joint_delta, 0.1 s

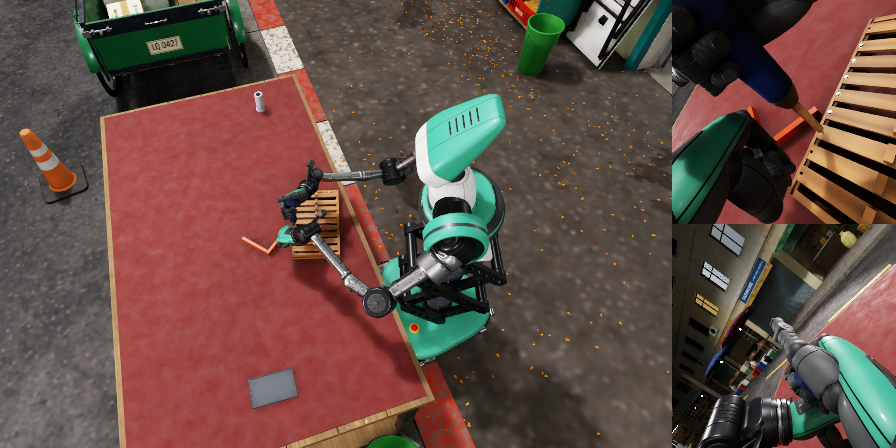R joints 37 13 -21 87 101 -45 21, 578 39 232, -22 97 9, 98 21 6, 0, tips 67 94 80, 22 45 82, 5 39 78, -12 37 72, -29 44 74. L joints 61 28 -55 90 46 -66 17, 598 45 62, 0 -1 -100, -85 53 0, 0, tips 21 -44 80, 17 -47 124, 6 -43 74, -9 -40 66, -23 -39 60. Torso joints 205. Base. Camera 374 983 1579, 3 -56 -83, -100 -3 -2

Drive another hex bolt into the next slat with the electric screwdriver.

R506499500496500499501500t498502500i501500495m500502494r500501495l500501499 L500501500501500500500500t499500501i500498500m500500500r500500500l500500500
